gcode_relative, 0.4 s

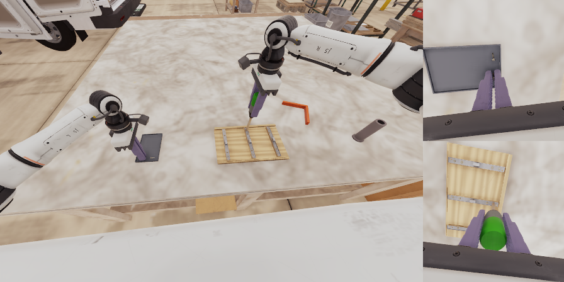R 545 -219 152, 1 2 -100, 100 -2 1, 37. L 455 254 21, -12 -2 -99, -99 -7 12, 6. Base. Camera 141 -7 547, 56 -6 -82, -11 -99 0

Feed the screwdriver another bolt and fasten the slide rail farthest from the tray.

T1 G91 G1 X0.1 Y-0.8 Z-1.1 A0.0 B0.0 C0.0 S27.2
T2 G91 G1 X4.5 Y0.2 Z-3.6 A0.0 B0.0 C0.0 S4.8
